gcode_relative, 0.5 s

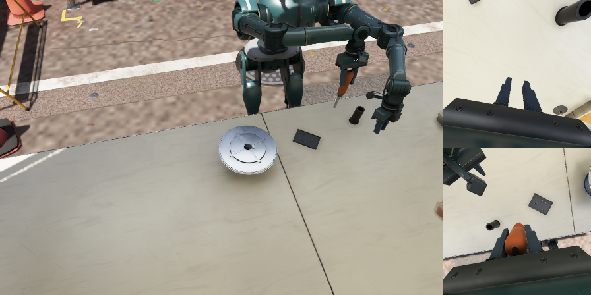R 460 109 1049, 26 0 -97, 1 -100 0, 32. L 645 207 939, 13 5 -99, -32 95 0, 24. Base. Camera 1240 -598 1914, -55 13 -83, 22 97 0

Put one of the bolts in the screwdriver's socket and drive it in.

T1 G91 G1 X-4.5 Y-17.0 Z-0.1 A0.0 B0.0 C0.0 S0.3
T2 G91 G1 X-12.4 Y-16.7 Z-9.5 A-1.3 B0.4 C8.5 S18.6
